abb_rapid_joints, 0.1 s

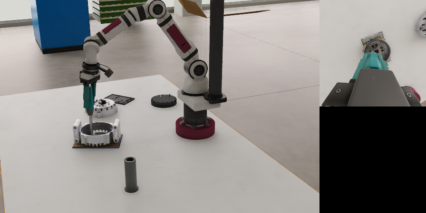R joints 5 27 95 -24 60 31, 440 -64 938, 10 -11 -99, -75 -67 0, 31. Camera 748 1583 1561, -32 -87 -36, -93 36 -2
MoveAbsJ [5.1,27.4,94.9,-23.8,60.2,31.2], vmax, fine, tool0;
g_MoveTo 30.9;

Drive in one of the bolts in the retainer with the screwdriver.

MoveAbsJ [5.1,27.6,94.8,-23.7,60.1,31.3], vmax, fine, tool0;
g_MoveTo 0.0;
